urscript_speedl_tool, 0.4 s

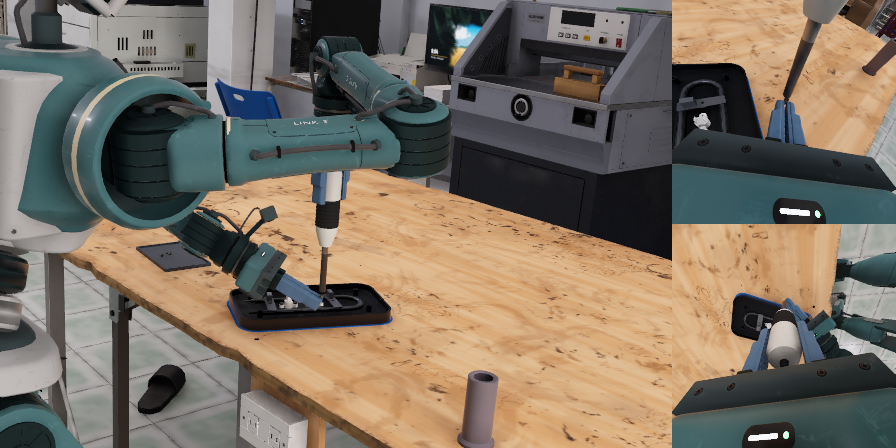R 12 351 1360, 0 100 1, -67 1 -74, 37. L -3 531 1364, 89 44 -14, -15 0 -99, 2. Base. Camera 592, 2 28 96, 100 -6 0

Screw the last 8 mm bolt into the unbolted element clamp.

speedl(in_tool([0.000, -0.001, 0.017, 0.00, 0.00, 0.00]), a=5) # right
rq_move(255) # right
speedl(in_tool([0.002, 0.000, -0.001, 0.00, 0.00, 0.00]), a=5) # left
rq_move(249) # left
set_base([0.000, 0.000, 0.000])
